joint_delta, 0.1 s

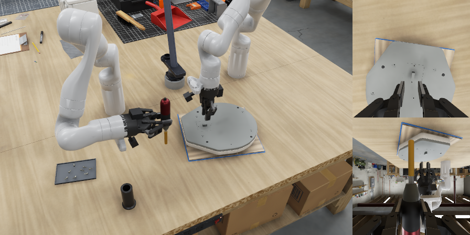R joints -21 48 15 106 -62 102 -18, 449 -259 994, 1 98 -18, -100 1 0, 33. L joints 27 41 -37 93 28 56 27, 377 -41 883, -1 -1 -100, -99 15 1, 28. Camera 1199 -571 1741, -67 32 -67, 44 90 0

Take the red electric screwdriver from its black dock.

R500499500500500501499487 L508481518483470520434500
